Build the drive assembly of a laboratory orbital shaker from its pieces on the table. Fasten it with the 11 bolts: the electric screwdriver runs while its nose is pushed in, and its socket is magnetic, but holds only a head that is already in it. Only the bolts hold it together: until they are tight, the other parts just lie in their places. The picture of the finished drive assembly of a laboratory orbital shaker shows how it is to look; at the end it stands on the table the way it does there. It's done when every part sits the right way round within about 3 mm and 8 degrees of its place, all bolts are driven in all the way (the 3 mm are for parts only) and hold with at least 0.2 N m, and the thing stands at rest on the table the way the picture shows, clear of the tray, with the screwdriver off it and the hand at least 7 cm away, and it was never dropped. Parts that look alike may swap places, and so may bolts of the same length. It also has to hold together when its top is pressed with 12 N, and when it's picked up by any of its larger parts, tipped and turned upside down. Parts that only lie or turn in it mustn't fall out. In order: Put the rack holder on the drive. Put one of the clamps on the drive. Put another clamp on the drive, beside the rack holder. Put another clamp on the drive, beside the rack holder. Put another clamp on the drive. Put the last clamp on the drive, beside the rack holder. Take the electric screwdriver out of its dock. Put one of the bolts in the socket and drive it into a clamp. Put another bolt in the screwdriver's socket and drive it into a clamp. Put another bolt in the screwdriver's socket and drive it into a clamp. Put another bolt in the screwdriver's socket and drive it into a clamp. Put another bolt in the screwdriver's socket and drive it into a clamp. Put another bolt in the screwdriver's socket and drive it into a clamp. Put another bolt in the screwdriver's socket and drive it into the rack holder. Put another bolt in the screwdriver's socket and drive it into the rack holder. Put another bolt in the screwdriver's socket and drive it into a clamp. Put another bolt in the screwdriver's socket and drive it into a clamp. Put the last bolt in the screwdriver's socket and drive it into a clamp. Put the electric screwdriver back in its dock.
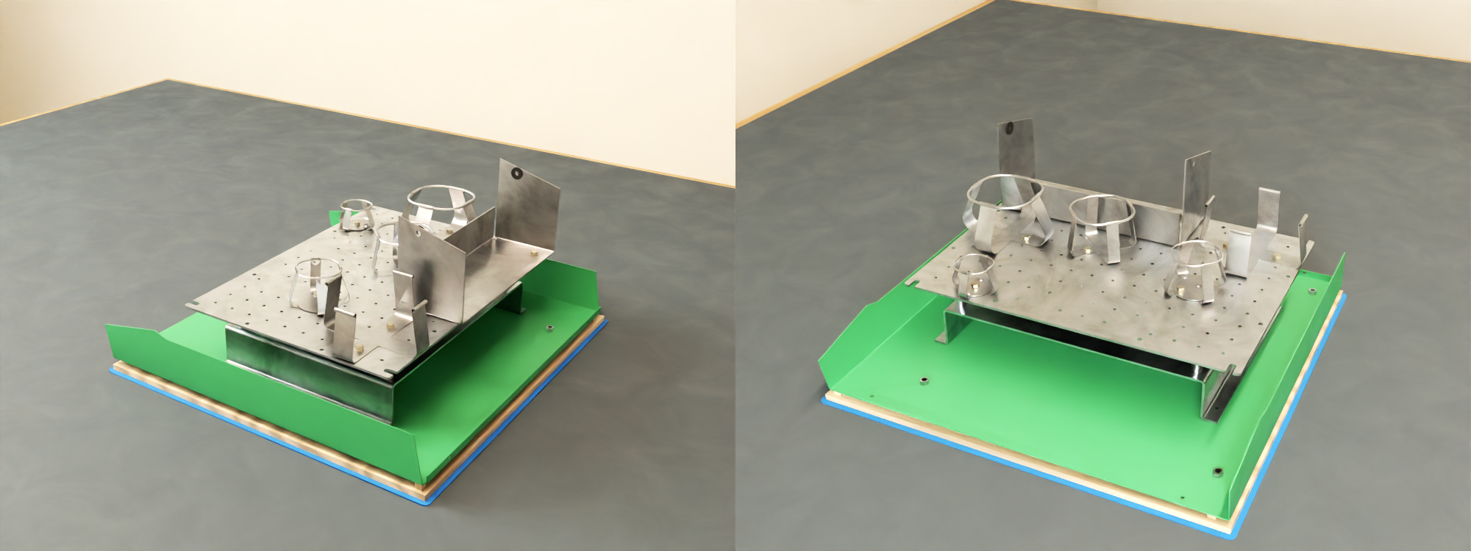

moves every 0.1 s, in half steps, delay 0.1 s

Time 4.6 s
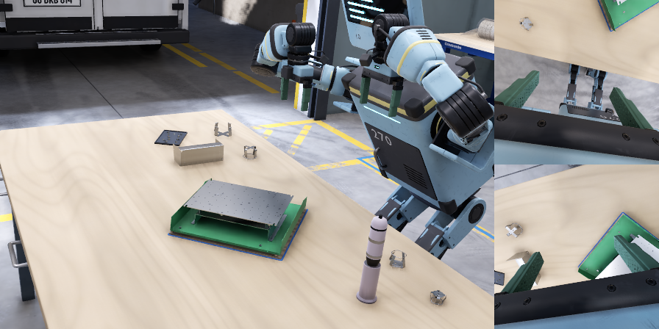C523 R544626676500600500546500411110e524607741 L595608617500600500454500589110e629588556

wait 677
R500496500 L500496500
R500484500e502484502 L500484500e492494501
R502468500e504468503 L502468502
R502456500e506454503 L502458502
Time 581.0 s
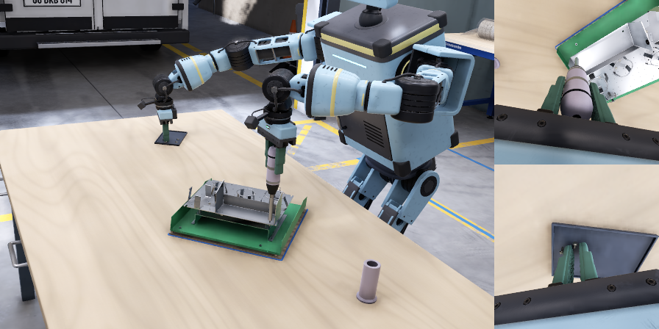C523 R434695761506600502476500597005e501610772 L526640576502600501454500589036e600584559

R496500499 L500498500498500500500
R498502500
hold
hold
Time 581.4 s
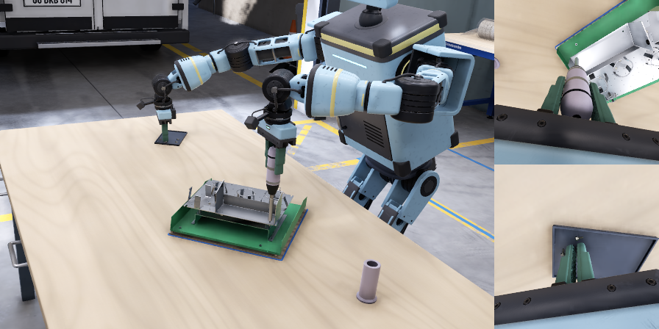C523 R433695761506600501476500597005e500611771 L526640576502600501454500589036e600584559

R500502502500500500495 L500496500
hold
R500502500
hold
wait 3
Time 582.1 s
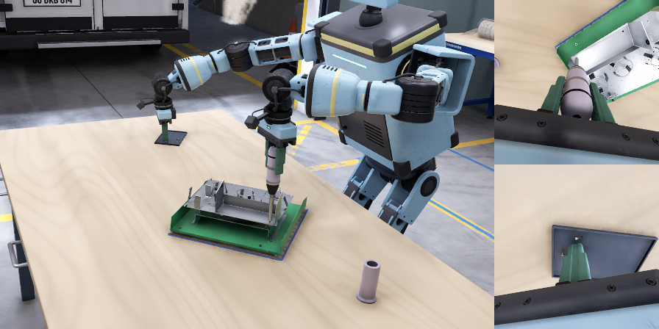C523 R433695761506600501476500597000e500611771 L526640576502600501454500589036e600584559

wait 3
L500498500
L500500500
L502502500
L502506500
L502510498
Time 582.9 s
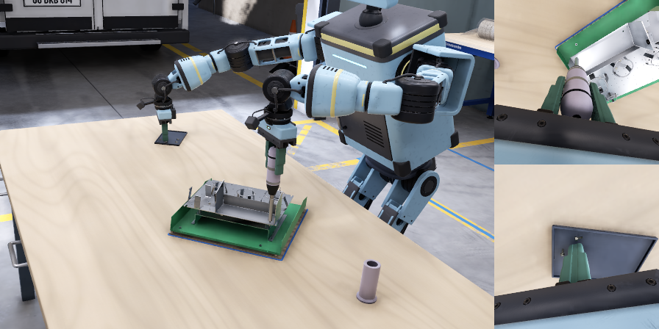C523 R433695761506600501476500597000e500611771 L526641577501600501454500589036e600584558

L502512498
L502514498
L502514498
L502514498
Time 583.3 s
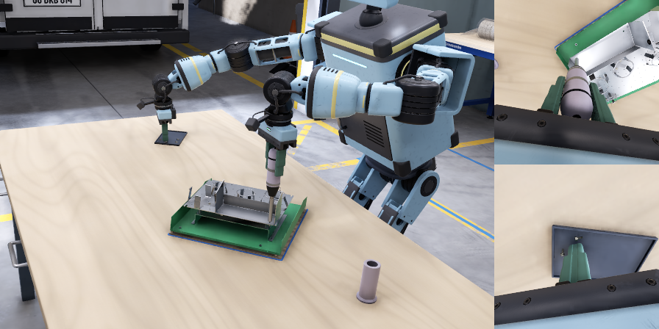C523 R433695761506600501476500597000e500611771 L526641577501600501454500589036e600585558

hold
hold
hold
hold
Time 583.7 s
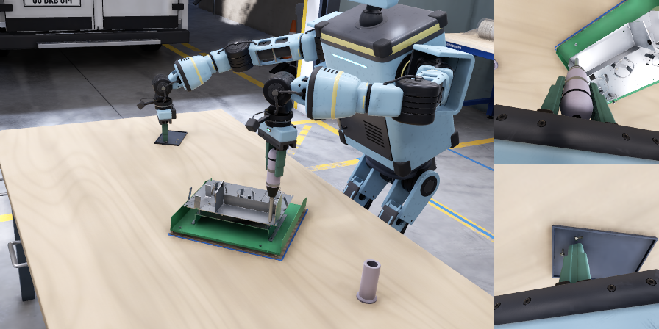C523 R433695761506600501476500597000e500611771 L526642577501600501454500589036e600585558

hold
hold
hold
hold
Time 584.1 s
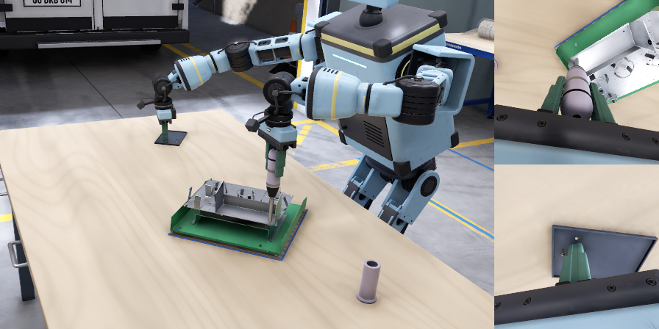C523 R433695761506600501476500597000e500611771 L526642577501600501454500589036e600585558

hold
hold
hold
hold
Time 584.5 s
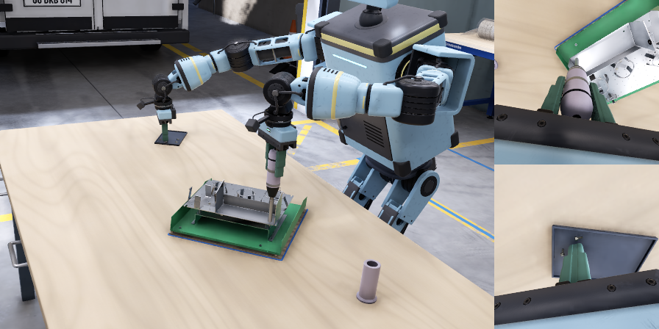C523 R433695761506600501476500597000e500611771 L526642577501600501454500589036e600585558

hold
hold
hold
hold
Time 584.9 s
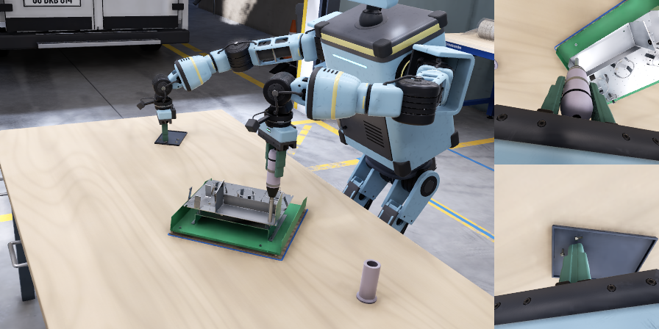C523 R433695761506600501476500597000e500611771 L526642577501600501454500589036e600585558

hold
hold
hold
hold
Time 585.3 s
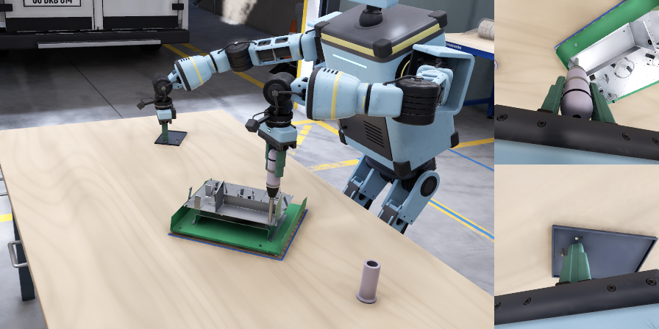C523 R433695761506600501476500597000e500611771 L526642577501600501454500589036e600585558

hold
hold
hold
hold
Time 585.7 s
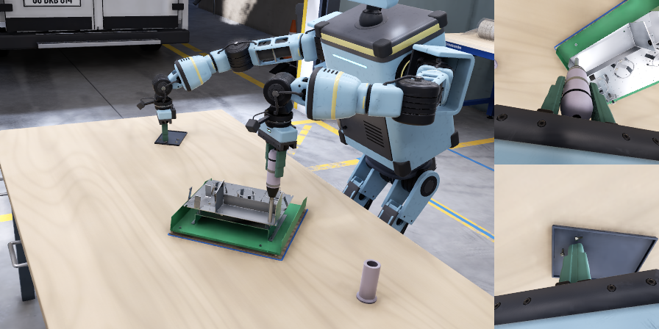C523 R433695761506600501476500597000e500611771 L526642577501600501454500589036e600585558

hold
hold
hold
hold
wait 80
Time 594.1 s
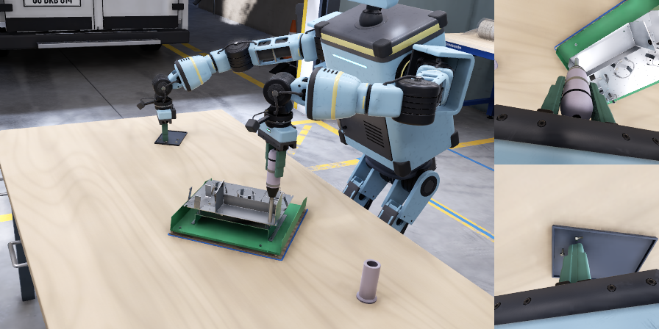C523 R433695761506600501476500597000e500611771 L526642577501600501454500589036e600585558

hold
hold
hold
hold
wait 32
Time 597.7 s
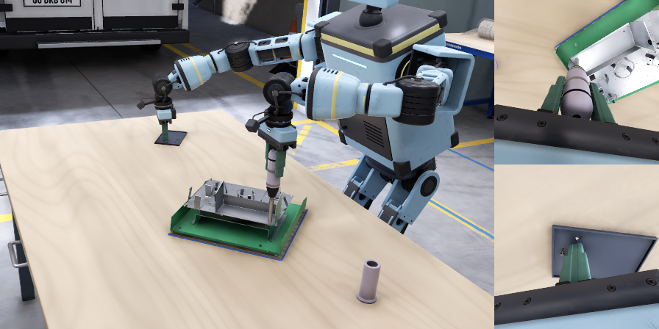C523 R433695761506600501476500597000e500611771 L526642577501600501454500589036e600585558

hold
hold
hold
hold
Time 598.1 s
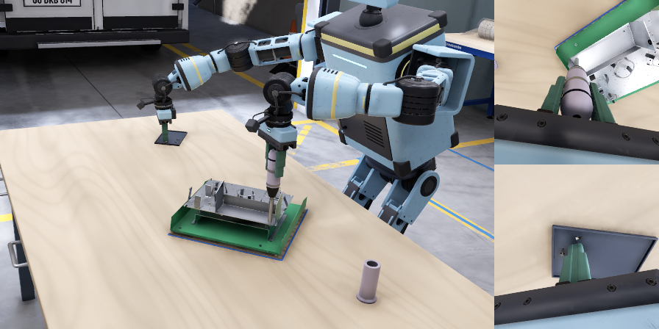C523 R433695761506600501476500597000e500611771 L526642577501600501454500589036e600585558

hold
hold
hold
hold
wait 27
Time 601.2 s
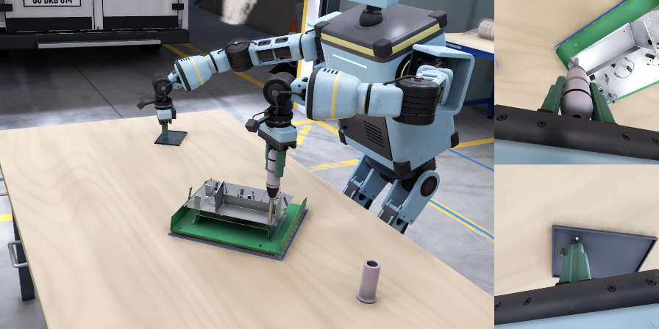C523 R433695761506600501476500597000e500611771 L526642577501600501454500589036e600585558

hold
hold
hold
hold
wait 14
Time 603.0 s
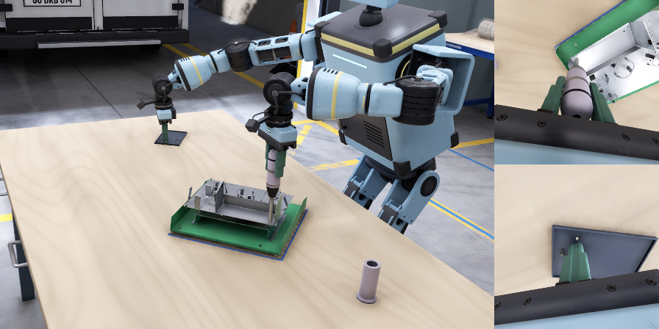C523 R433695761506600501476500597000e500611771 L526642577501600501454500589036e600585558

hold
hold
hold
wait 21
R500496500 L502502500
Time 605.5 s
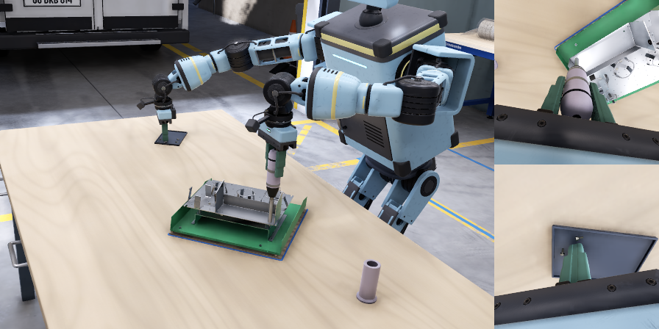C523 R433695761506600501476500597000e500611771 L526642577501600501454500589036e600585558

R500492500502500500518 L502494500
R500488498 L502482498
R500486498 L502466498
R496490501500506500500 L498446502
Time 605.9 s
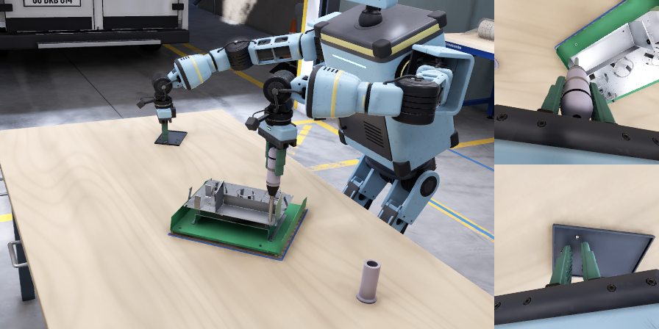C523 R433692761506600502476499597018e500609772 L526638576502600501454500589036e600584558

R492498503498512498500 L494442513
R486502504498514498500 L488450530e485472510
R482502502500516500500e492512457 L484462547
R486500502502514500500 L478472565
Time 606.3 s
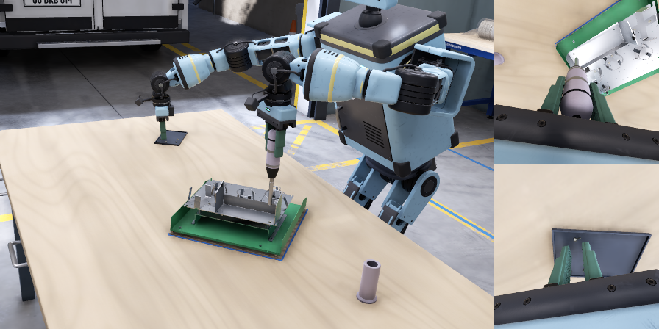C523 R431693761507600501486500599018e499611767 L524629582502600500454501589036e597578561

R490498501500510502500 L474474580
R498506502500506500500 L476482590
L473474598
R500502500 L469474599
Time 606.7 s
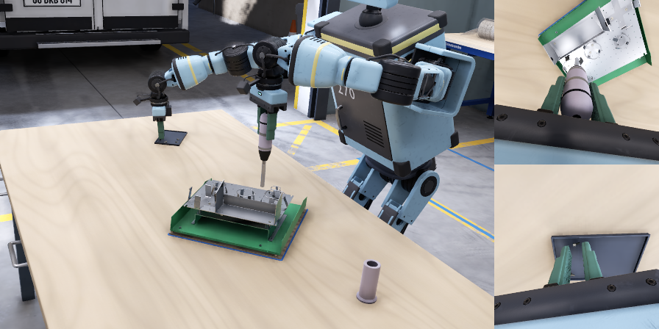C523 R429692761507600500491500600018e499612762 L519623601502600500454501589036e587575568

L467478599e442482552
R502508500e501506492 L464476597
R502510500 L462472598
R502514502 L466476593
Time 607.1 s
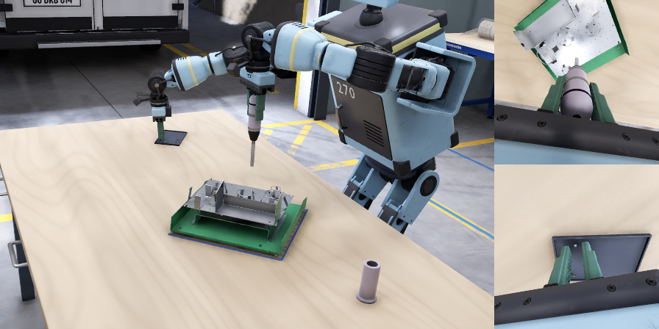C523 R430694762507600501491500600018e499613760 L511618622502600500454501589036e574572580

R498506498500500500491 L468474593e452480567
Re501504492 L468478591
Re501502492 L467480589
R500500500e501500496 L472482580
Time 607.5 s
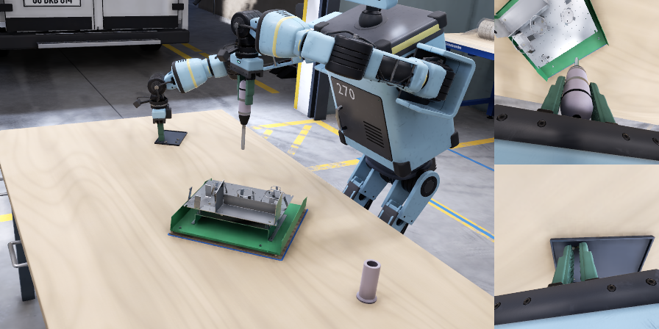C523 R429694761507600501491500600011e499614758 L504613642502600500454501589036e564568596

R502504502500500500497e502502500 L478492565
L484492545
L489492526
L496496513
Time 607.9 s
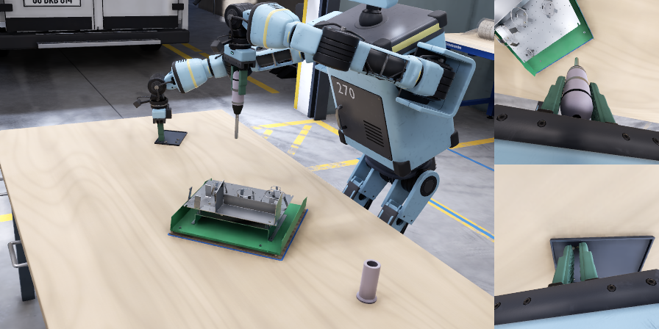C523 R430695761507600500491500600010e499615758 L500612653502600500454501589036e560567606

hold
hold
hold
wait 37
R500494500
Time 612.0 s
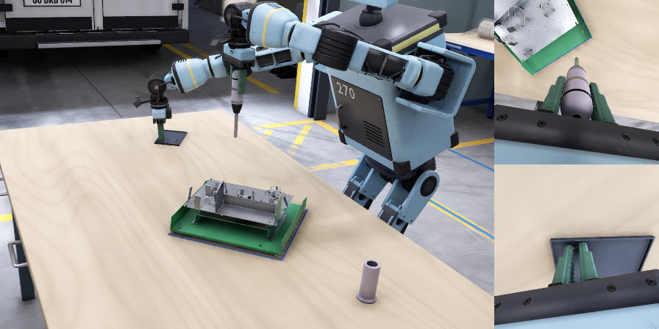C523 R430695761507600501491500600010e499615758 L500612653502600500454501589036e560567606

R500488502
R503486510
R511490519
R520496532
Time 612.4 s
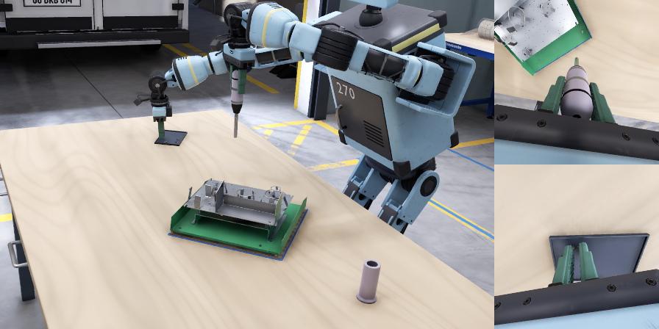C523 R431692763507600501491500600010e499611766 L500612653502600500454500589036e560567606

R526500543
R528500545
R525500539
R520504526
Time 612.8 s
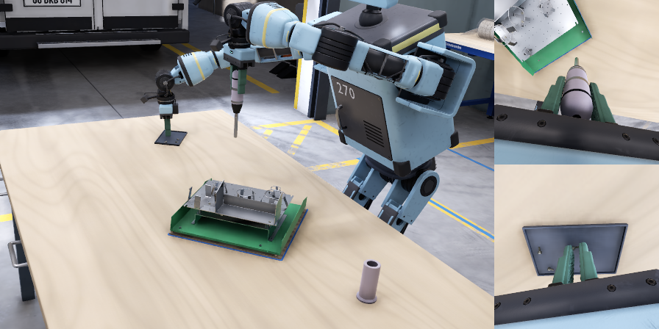C523 R436692772507600501491500600010e503608780 L500612653502600500454500589036e560567606

R512508515
R505508505
R500508500500500500508
hold
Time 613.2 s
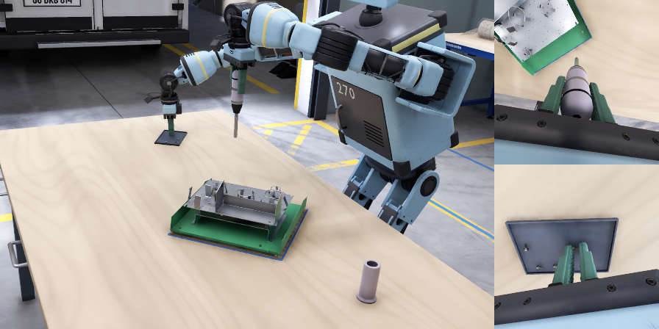C523 R438694774507600501491500600018e504608782 L500612653502600500454501589036e560567606

R500502500
hold
hold
R500494500
R500488500
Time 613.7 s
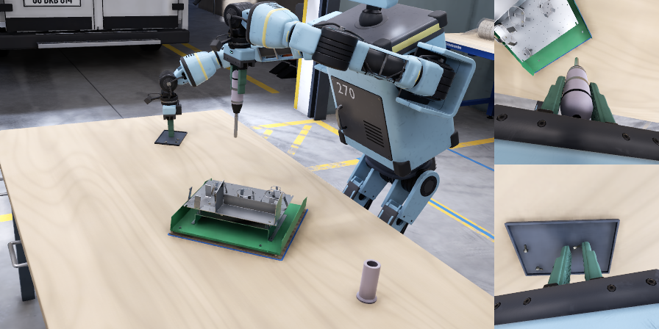C523 R438694774507600501491500600018e504608782 L500612653502600500454501589036e560567606

R500484498500494500500
R501484494500484500500
R498490488500472500500
R496496482500458500500
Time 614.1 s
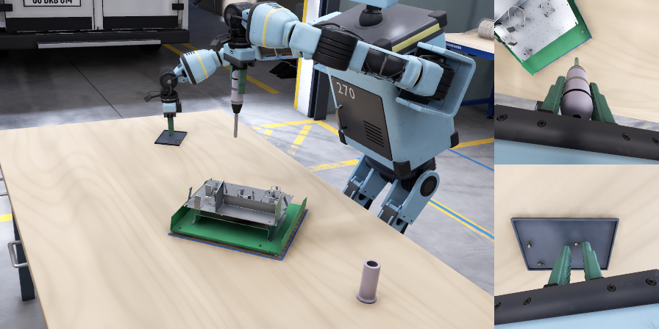C523 R437691773507600501483500599018e504606783 L500612653502600500454501589036e560567606

R494500473500444500500
R494500469500430500500
R494500467500424500500
R494500467500420500500
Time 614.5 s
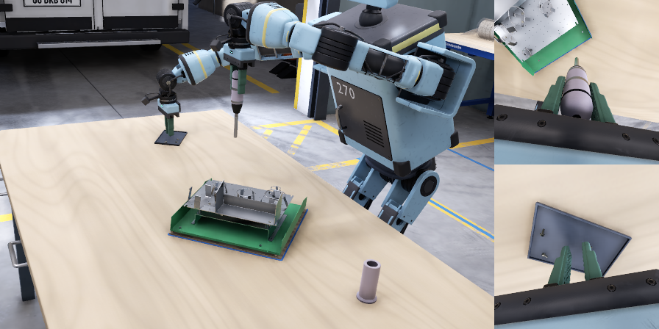C523 R436691767506600504442500581018e503607779 L500612653502600500454501589036e560567606

R495500464500422500500
R496500466500426500500
R496498472500436500500
R497498478500448500500
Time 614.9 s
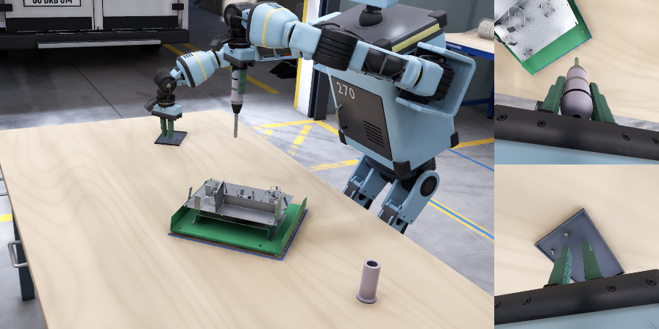C523 R435691760503600507407500537018e502607777 L500612653502600500454501589036e560567606

R496500484500464500500
R497500490500478500500
R499500494
hold
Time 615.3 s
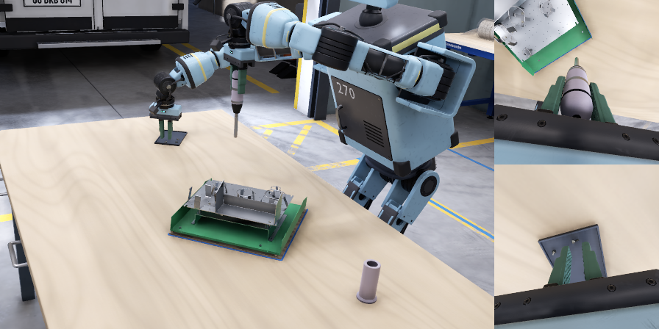C523 R434691757501600507401500514018e501607776 L500612653502600500454501589036e560567606

R500500500500500500500
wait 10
R500500500
R500506500500496500500
R500510498500494500500
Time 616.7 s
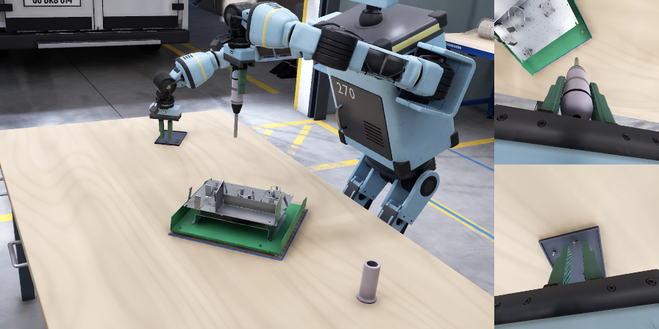C523 R434691757501600507401500513018e501607776 L500612653502600500454501589036e560567606

R500512498
R502512498500498502500
R502510500
R502508502
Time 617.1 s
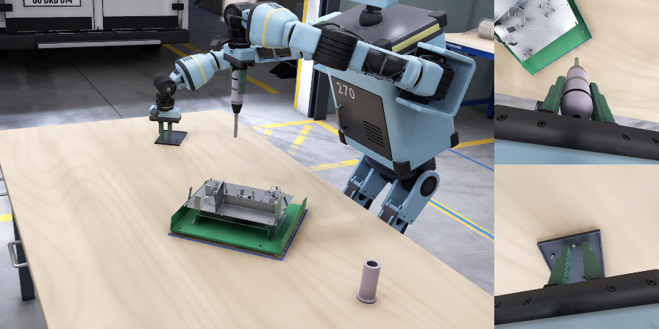C523 R434694757500600507401500510018e501608775 L500612653502600500454501589036e560567606

R500506502
hold
hold
R500500500500500500491
hold
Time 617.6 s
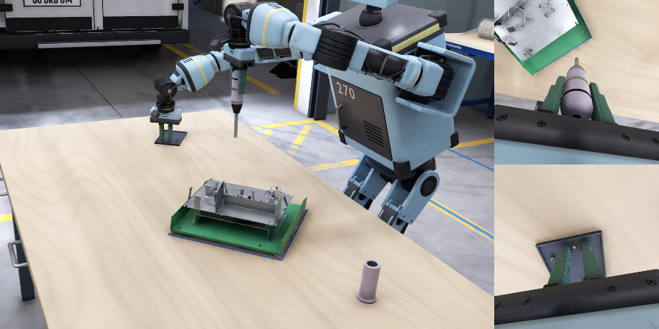C523 R434695757500600507401500510018e501609775 L500612653502600500454501589036e560567606

hold
R500500500500500500497
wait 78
R500498500
R500494500
